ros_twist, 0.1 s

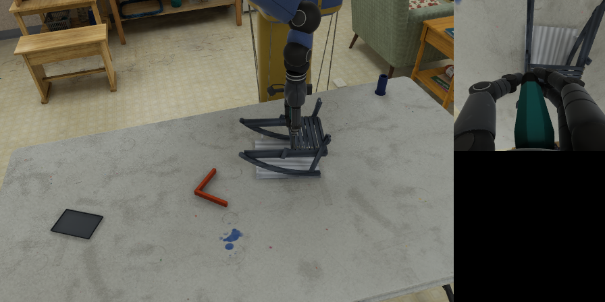R 902 -319 234, -2 1 -100, -97 24 3, 17, tips 0 -22 176, 15 16 177, -15 19 177. Base. Camera 1864 -687 1038, -74 11 -66, 20 98 -7

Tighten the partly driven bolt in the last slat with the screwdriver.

twist: {linear: {x: 0.000, y: 0.000, z: 0.000}, angular: {x: 0.00, y: 0.00, z: 0.00}}
gripper: {position: 0.003}
thumb: {thumb_x: 0.000, thumb_y: 0.000, thumb_z: 0.000}
index: {index_x: 0.000, index_y: 0.000, index_z: 0.000}
middle: {middle_x: 0.000, middle_y: 0.000, middle_z: 0.000}
cmd_vel: {linear: {x: 0.000, y: 0.000}, angular: {z: 0.00}}
